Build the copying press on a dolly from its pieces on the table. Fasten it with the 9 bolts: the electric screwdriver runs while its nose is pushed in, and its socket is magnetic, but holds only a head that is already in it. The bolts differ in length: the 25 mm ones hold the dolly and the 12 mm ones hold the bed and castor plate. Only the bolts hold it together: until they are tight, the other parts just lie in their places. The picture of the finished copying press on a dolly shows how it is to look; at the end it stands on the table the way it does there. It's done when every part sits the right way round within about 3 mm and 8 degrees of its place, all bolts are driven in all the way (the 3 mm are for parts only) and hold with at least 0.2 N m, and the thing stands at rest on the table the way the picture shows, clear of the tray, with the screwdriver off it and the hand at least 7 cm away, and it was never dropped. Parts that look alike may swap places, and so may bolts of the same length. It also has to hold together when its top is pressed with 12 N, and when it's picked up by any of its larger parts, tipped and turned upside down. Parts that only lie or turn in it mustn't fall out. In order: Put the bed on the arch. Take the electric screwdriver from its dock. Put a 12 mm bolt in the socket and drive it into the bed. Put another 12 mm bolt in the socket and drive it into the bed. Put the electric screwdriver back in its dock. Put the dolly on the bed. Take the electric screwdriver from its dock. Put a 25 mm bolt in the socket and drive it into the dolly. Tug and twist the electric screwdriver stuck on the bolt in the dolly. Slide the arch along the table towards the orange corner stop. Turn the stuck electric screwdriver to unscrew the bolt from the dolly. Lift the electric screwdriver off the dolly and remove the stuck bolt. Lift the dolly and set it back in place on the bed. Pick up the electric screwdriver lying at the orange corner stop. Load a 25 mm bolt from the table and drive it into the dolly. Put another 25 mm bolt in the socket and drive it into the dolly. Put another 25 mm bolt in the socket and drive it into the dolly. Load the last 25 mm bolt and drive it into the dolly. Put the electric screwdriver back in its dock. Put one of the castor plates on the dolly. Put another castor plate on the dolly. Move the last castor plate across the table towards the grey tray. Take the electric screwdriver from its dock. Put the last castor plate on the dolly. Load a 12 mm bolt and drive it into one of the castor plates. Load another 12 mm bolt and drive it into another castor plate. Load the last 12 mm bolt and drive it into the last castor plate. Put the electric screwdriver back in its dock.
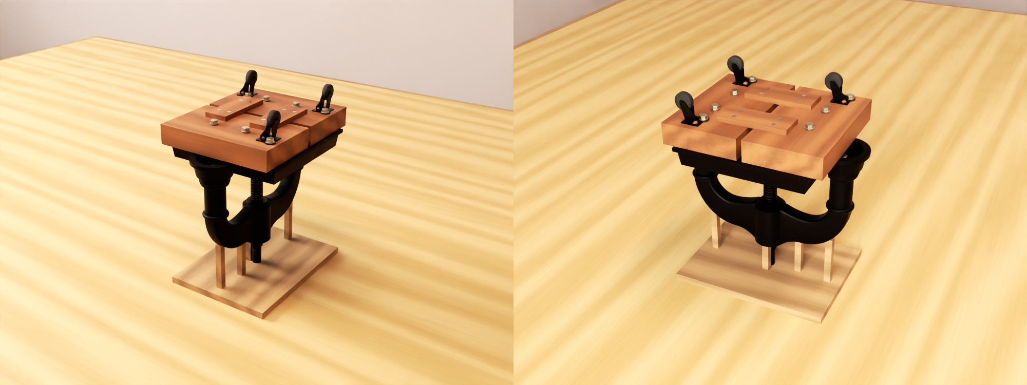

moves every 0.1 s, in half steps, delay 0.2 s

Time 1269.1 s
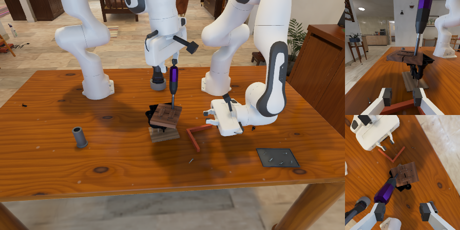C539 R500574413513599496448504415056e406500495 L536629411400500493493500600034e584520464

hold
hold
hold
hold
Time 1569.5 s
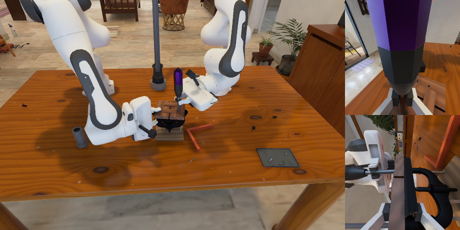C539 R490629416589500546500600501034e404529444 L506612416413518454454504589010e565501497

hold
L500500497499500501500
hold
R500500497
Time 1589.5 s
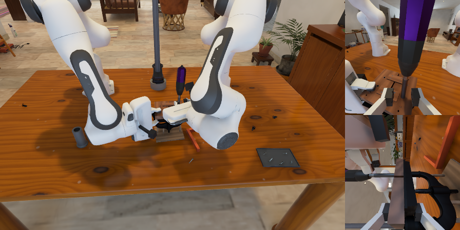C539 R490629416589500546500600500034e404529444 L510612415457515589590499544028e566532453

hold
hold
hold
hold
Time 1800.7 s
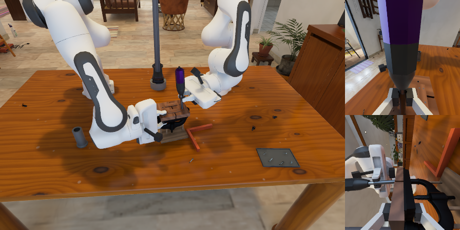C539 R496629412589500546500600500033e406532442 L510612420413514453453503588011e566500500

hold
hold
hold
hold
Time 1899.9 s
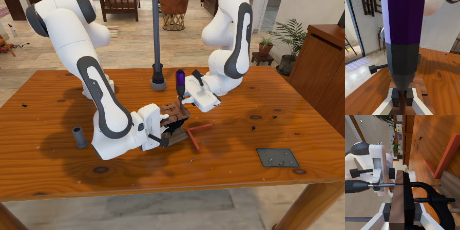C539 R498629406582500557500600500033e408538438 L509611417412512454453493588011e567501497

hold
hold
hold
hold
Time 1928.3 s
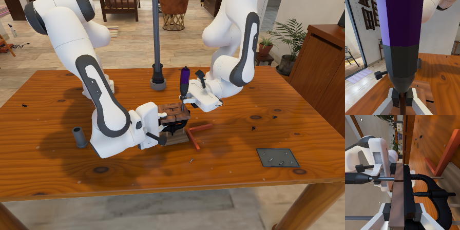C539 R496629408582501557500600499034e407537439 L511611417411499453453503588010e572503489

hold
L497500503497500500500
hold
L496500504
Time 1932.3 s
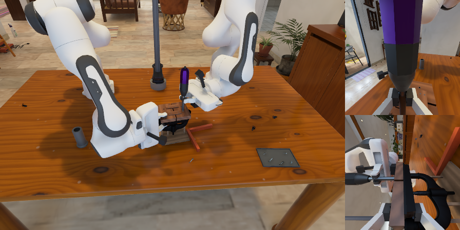C539 R496629408582500557500600500034e407537439 L511611417414498449449503586010e571503490

hold
hold
L496500501497500497520
L496500501497502497500
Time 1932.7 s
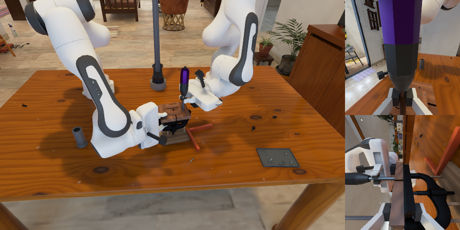C539 R496629409582500557500600500034e407537439 L511611417414498450450503586010e571503490

R499500496
hold
hold
hold
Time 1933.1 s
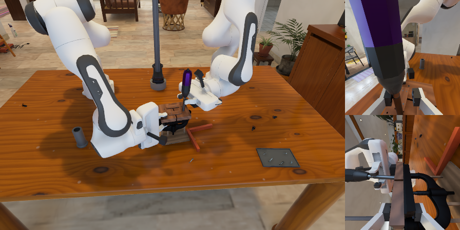C539 R496629409582501557500600500034e407537439 L511611417414498450450504586030e571503490

L501498499499504501500
L503498497494514503500
L503500497492528503500
R497498497 L500502500493542499500
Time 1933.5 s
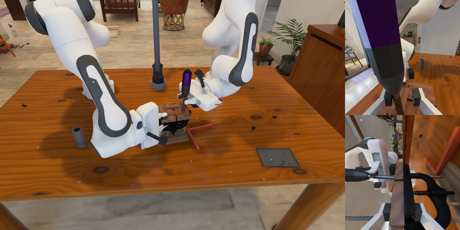C539 R496629408582500557500600500033e407537439 L511611417412497452452505588030e571503490

L499500501496552496500
L499500501497556494500
L500500503499556493500
L500500503497556492500
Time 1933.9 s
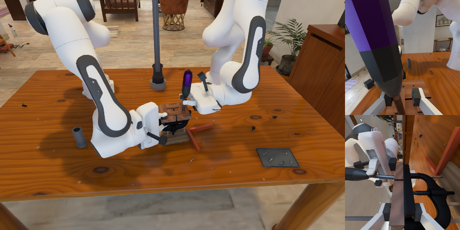C539 R496629408582500557500600500033e407537439 L511611417402497482482510598030e577507482

L500500503499556493500
R496498499 L500502503499556493500
L501502504499556493500
L501500504497556494500
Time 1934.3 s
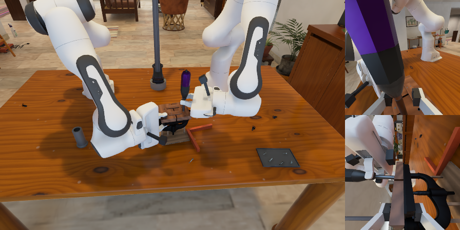C539 R496629408582500557500600500033e407537439 L511611418404503529529510595030e580513472

L500500503499556496500
L499500501500556494500
L500500503500552494500
L500500503499542496500
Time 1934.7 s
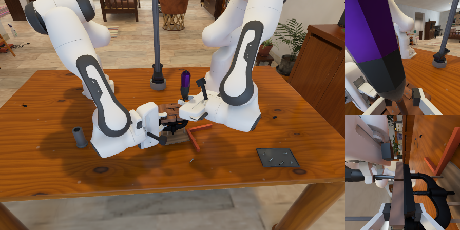C539 R496629408582500557500600500033e407537439 L512611418421507561561510579030e580519464

L501500501499528499500
R497500500 L500500500500514500500
L499500499501504501470
hold
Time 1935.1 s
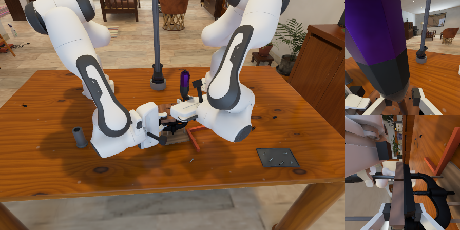C539 R496629408582500557500600500033e407537439 L512611419441509580580508559030e578527457

L499500501500500500500
hold
hold
R497500500
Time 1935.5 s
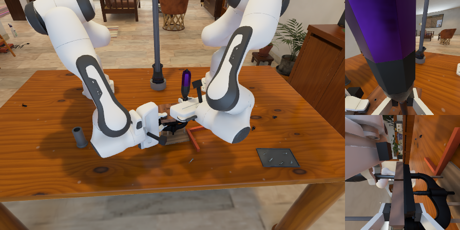C539 R496629408582500557500600500033e407537439 L512611419442509581581507558012e578527456

L499500496497496503500
L499500496496490504500
L497500497496482504500
R499500501 L496498496496474504500
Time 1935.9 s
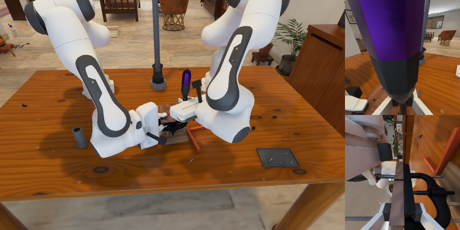C539 R496629408582500557500600500034e407537439 L512611419440508580580505559011e578527457

L496498496494468503500
R500500503 L497498494494462503500
L497500494494462503500
L499500496494464503500
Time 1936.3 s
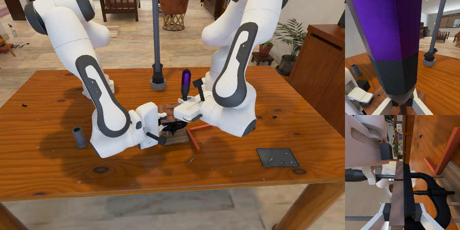C539 R496629408582500557500600500034e407537439 L511611419425508566567505574011e579523461

L499500496494464503500
L500500494496462501500
L501500496496462501500
L501500496493462501500
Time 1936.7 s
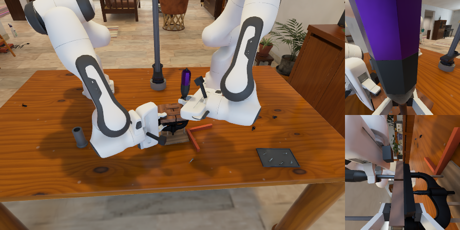C539 R496629408582500557500600500034e407537439 L510611418409508541542505591011e579515470

L503500500494466500500
L503500497494464500500
L501502496494462500500
L500500497494464500500
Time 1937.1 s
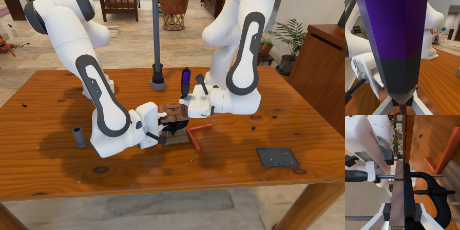C539 R496629408582500557500600500033e407536439 L510611418402509519519505598011e578510476

L500500497494460500500
R499500501 L499502499497462500500
L497502500496464501500
R500502500 L499502499494462500500
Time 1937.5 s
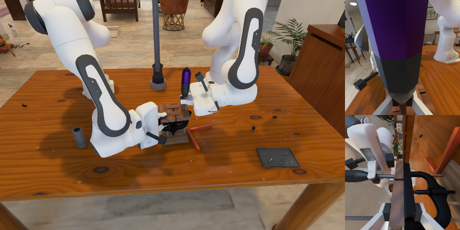C539 R496629409582500557500600499034e407536439 L510611416401509492493506600010e575506483

L499500501496466499500
R500502500 L499500501496466499500
L499500501496466499500
L499502501496472499500
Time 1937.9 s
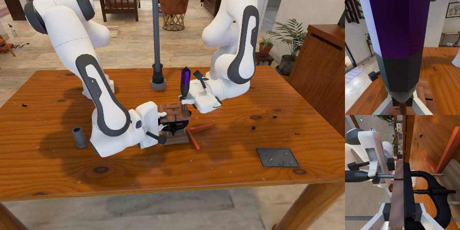C539 R495629409582501557500600498034e407536439 L510611415407509464464506593011e570502492

L499502504496482499500
L497502506
L497502506497496497500
R500504500
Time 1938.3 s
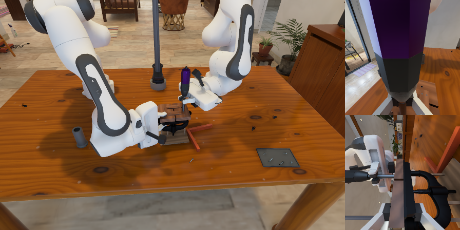C539 R495629409582501557500600499034e407536439 L510611415413509451451505587010e568501495

hold
hold
L497502506496502499500
hold
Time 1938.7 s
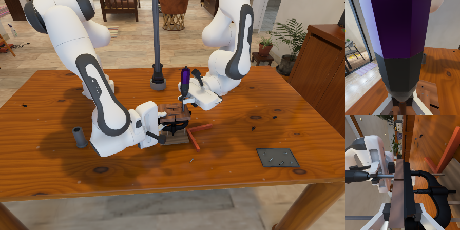C539 R495629409582501557500600498034e407536439 L510611415415509449449506586011e567501496

hold
hold
hold
hold
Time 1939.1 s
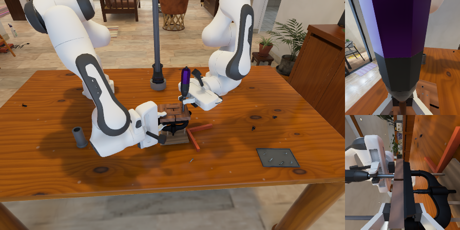C539 R495629409582501557500600498034e407536440 L510611415414509450450506586010e568501495

hold
hold
hold
L496500507
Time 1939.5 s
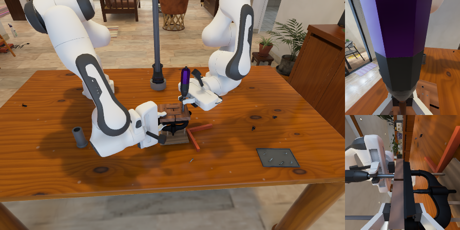C539 R495629409582501557500600498034e407536440 L510611415414509449449506586011e568501495

hold
hold
hold
hold
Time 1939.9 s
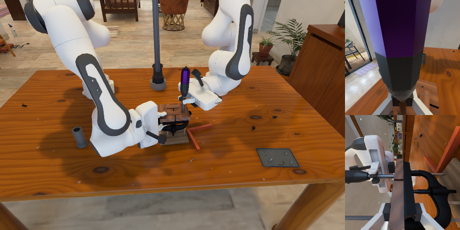C539 R495629409582501558500600499034e407536440 L510611415414509449450506586011e567501496

hold
hold
hold
hold
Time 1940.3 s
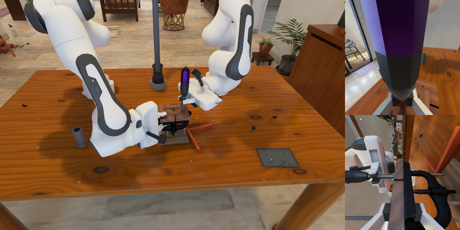C539 R495629409582501557500600499034e407536440 L510611415414509449450506586011e567501496

hold
hold
R499502499
hold
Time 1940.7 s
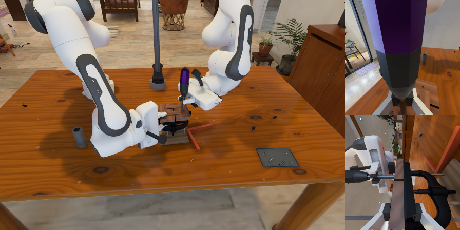C539 R495629409582501558500600499034e407536439 L510611415415508448449506586011e568501495

L497500503
hold
hold
hold
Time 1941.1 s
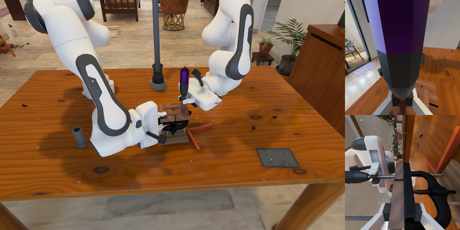C539 R495629409582500557500600499034e407536439 L510611415414509450450505587011e567501496

hold
hold
hold
hold
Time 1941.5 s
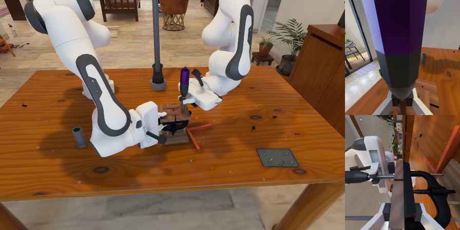C539 R495629409582501557500600499034e407536439 L510611415414509449450506586011e568501495

hold
hold
hold
hold
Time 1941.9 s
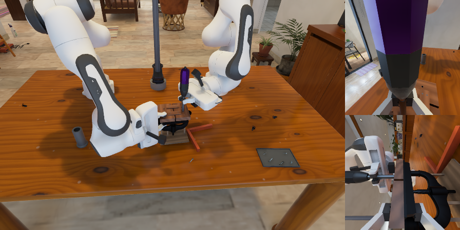C539 R495629409582501558500600499034e407536439 L510611415414509449450505586011e568501496

hold
hold
hold
hold
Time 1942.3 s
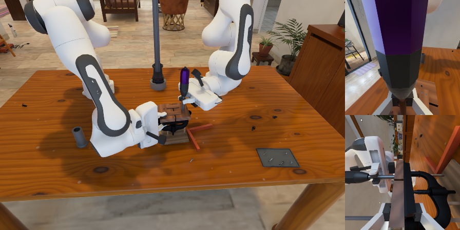C539 R495629409582501557500600499034e407536439 L510611415414509449450506586011e567501496

hold
hold
hold
hold
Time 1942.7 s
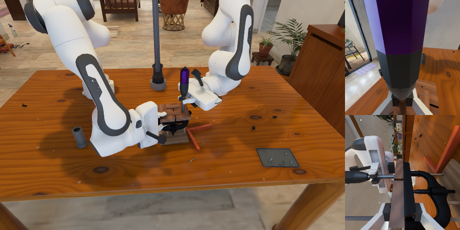C539 R495629409582501557500600499034e407536440 L510611415414509449450506586011e568501495

hold
hold
L497500503497502497519
hold
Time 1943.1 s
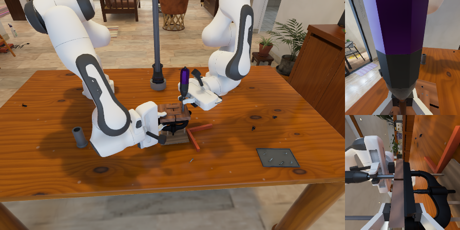C539 R495629409582501557500600499034e407536440 L510611415414508449449506586011e568501495

hold
hold
L500500500499502499500
L503500500496512501500
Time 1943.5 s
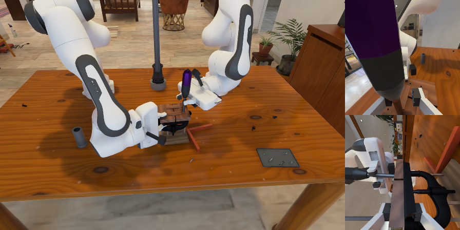C539 R495629409582500557500600500033e407536439 L510611415414509450450507586030e567501496

L504500496493524504500
L506500497496540501500
L503500500500554500500
L501500504501560499500
